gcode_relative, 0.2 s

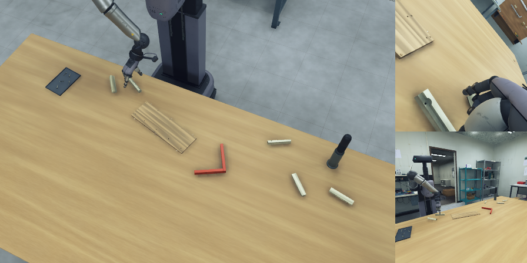R 431 18 46, 0 1 -100, 94 -33 0, 61, tips 13 -11 103, 13 89 104, 5 37 62, -9 34 55. Base. Camera 1412 829 1552, -48 -23 -85, -42 91 -1

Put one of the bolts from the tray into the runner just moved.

G91 G1 X0.1 Y-1.3 Z6.4 A0.0 B0.1 C0.5 S51.6
M100 (thumb) 0.4 8.4 1.0
M100 (index) -0.3 -8.7 -0.1
